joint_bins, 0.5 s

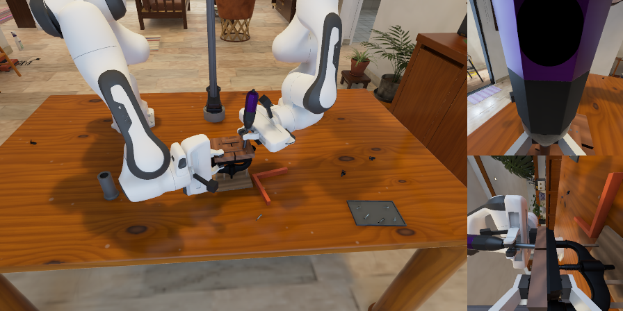R joints 2 40 19 118 79 82 -65, 475 12 133, -40 92 0, 0 0 -100, 34. L joints -3 5 21 159 130 76 14, 440 88 203, 40 -91 -3, -91 -40 5, 11. Camera 1118 3 669, -78 6 -63, 7 100 1

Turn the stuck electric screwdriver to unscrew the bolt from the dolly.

128 128 128 128 128 128 128 0 128 128 128 128 128 128 128 0
